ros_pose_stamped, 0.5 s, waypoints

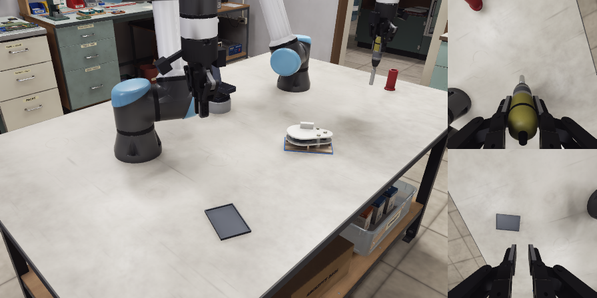R 428 -471 291, 1 0 -100, -95 30 -1, 18. L 419 415 258, 1 1 -100, 89 -46 1, 33. Camera 1019 -997 628, -61 62 -50, 71 70 0
right_pose: {position: {x: 0.4275, y: -0.4711, z: 0.2912}, orientation: {x: -0.591, y: 0.807, z: -0.004, w: 0.001}}
right_gripper: {position: 0.0185}
left_pose: {position: {x: 0.4192, y: 0.4146, z: 0.2580}, orientation: {x: -0.853, y: -0.522, z: -0.007, w: 0.000}}
left_gripper: {position: 0.0331}

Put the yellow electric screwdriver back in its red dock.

right_pose: {position: {x: 0.4276, y: -0.4710, z: 0.2913}, orientation: {x: -0.591, y: 0.807, z: -0.004, w: 0.001}}
left_pose: {position: {x: 0.3976, y: 0.6019, z: 0.2704}, orientation: {x: -0.809, y: -0.588, z: -0.006, w: 0.007}}
left_gripper: {position: 0.0231}
